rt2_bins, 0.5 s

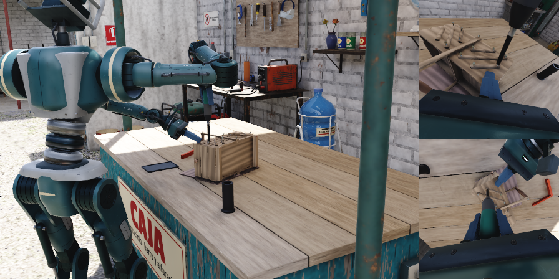R 412 -364 330, 13 -10 -99, 58 82 0, 32. L 421 -312 169, 12 -88 -47, -99 -13 -1, 0. Base. Camera -1197 -972 599, 91 34 -24, 35 -94 -3

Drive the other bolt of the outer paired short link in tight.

0 128 129 122 128 128 128 255 128 128 128 128 128 128 255 128 128 128
